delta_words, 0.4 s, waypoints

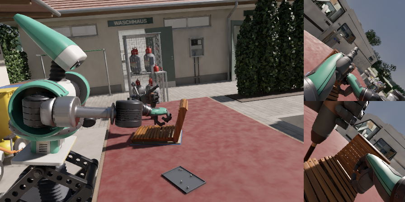R 46 391 1095, 39 91 11, 85 -41 32, 1, tips 18 35 106, 19 58 108, 7 44 74, -10 40 66, -21 39 60. L -15 246 1159, 13 -7 -99, -98 15 -14, 0, tips 66 -95 79, 21 -44 78, 5 -42 77, -11 -35 73, -28 -43 75. Base. Camera 481, -2 22 97, 100 9 0

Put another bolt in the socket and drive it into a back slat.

R right 0 open 1t500500500i500499500m499500500r500500500l500500500 L up 1 tipaway 0 open 1t499500500i500500498m500500496r500499496l500500499 B500500500
